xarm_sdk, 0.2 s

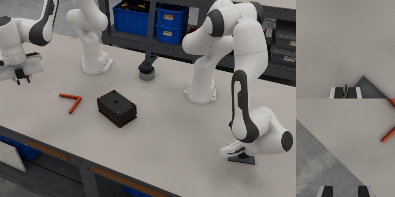R 615 -336 1018, -1 0 -100, -76 65 0, 33. L 425 590 813, -31 -62 -72, -83 55 -11, 6. Camera 1274 567 1697, -71 -31 -63, -41 91 1
right.set_servo_cartesian([614.8, -335.7, 1018.4, 179.7, -0.2, -130.3])
right.set_gripper_position(346)
left.set_servo_cartesian([425.4, 589.5, 812.7, -171.2, -43.1, -129.4])
left.set_gripper_position(64)

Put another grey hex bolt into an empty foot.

right.set_servo_cartesian([614.7, -335.9, 1018.5, 179.8, -0.2, -130.3])
left.set_servo_cartesian([417.0, 544.0, 831.0, -162.5, -37.4, -144.6])
left.set_gripper_position(0)
